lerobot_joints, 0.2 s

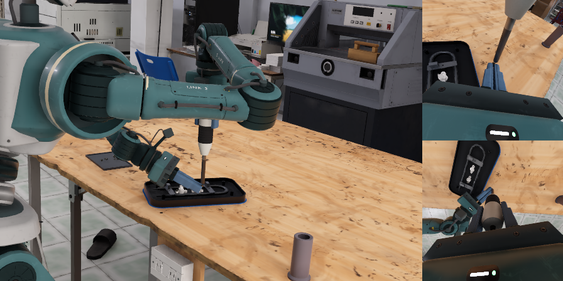R joints 85 33 -69 106 -89 109 -125, 426 -120 240, 1 0 -100, 29 -96 0, 37. L joints 66 21 -108 111 -10 -46 -94, 417 -108 65, 58 -69 -43, -77 -64 0, 2. Torso joints 353. Base. Camera -485 -1133 592, 65 71 -28, 75 -66 6
{"right_j1.pos": 84.9, "right_j2.pos": 33.5, "right_j3.pos": -68.9, "right_j4.pos": 106.3, "right_j5.pos": -89.3, "right_j6.pos": 108.9, "right_j7.pos": -124.7, "right_grip.pos": 34, "left_j1.pos": 65.6, "left_j2.pos": 21.1, "left_j3.pos": -107.6, "left_j4.pos": 110.9, "left_j5.pos": -10.4, "left_j6.pos": -45.5, "left_j7.pos": -94.1, "left_grip.pos": 2, "t1.pos": 352.9, "forward.pos": 0.0, "left.pos": 0.0, "turn_left.pos": 0.0}

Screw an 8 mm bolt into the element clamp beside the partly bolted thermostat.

{"right_j1.pos": 86.0, "right_j2.pos": 33.4, "right_j3.pos": -69.2, "right_j4.pos": 105.9, "right_j5.pos": -88.3, "right_j6.pos": 109.0, "right_j7.pos": -124.6, "right_grip.pos": 0, "left_j1.pos": 65.5, "left_j2.pos": 21.1, "left_j3.pos": -107.7, "left_j4.pos": 110.7, "left_j5.pos": -10.5, "left_j6.pos": -45.4, "left_j7.pos": -94.0, "left_grip.pos": 3, "t1.pos": 352.9, "forward.pos": 0.0, "left.pos": -0.2, "turn_left.pos": 0.0}
